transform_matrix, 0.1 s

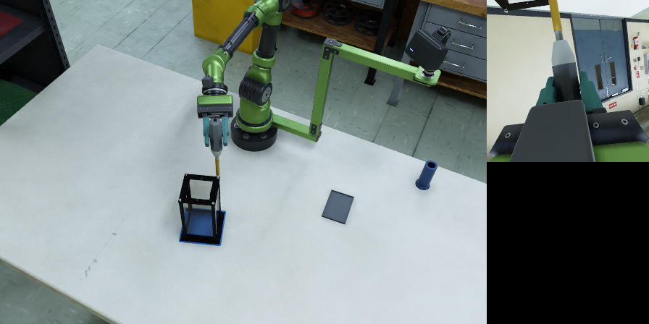R 377 67 357, 78 46 -43, -50 87 0, 37. Camera 1149 536 1326, -58 -29 -76, -46 89 1
matrix: -0.370 -0.501 0.782 0.377 -0.210 0.865 0.455 0.067 -0.905 0.005 -0.425 0.357; gripper: 0.037

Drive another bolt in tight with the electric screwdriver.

matrix: -0.369 -0.501 0.783 0.377 -0.209 0.865 0.456 0.067 -0.906 0.005 -0.424 0.358; gripper: 0.027
